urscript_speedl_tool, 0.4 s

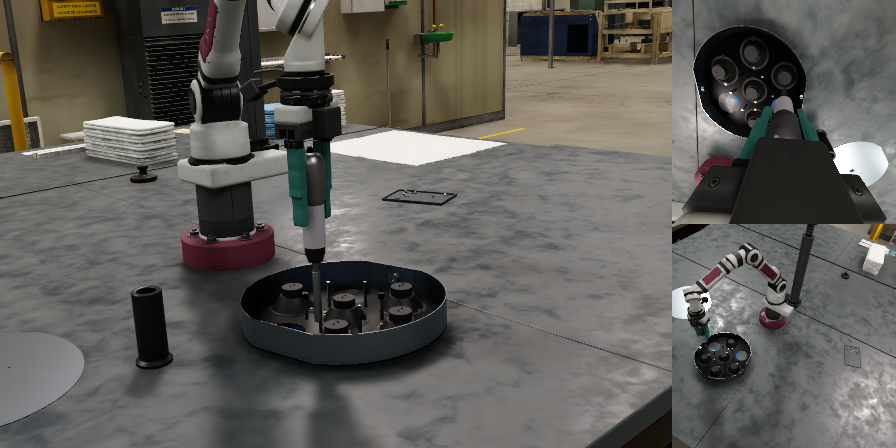R -41 247 945, 0 100 0, -60 0 -80, 35. Camera 435, -1 27 96, 100 5 0

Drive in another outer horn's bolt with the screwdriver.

speedl(in_tool([0.000, 0.000, 0.000, 0.00, 0.00, 0.00]), a=5)
rq_move(255)
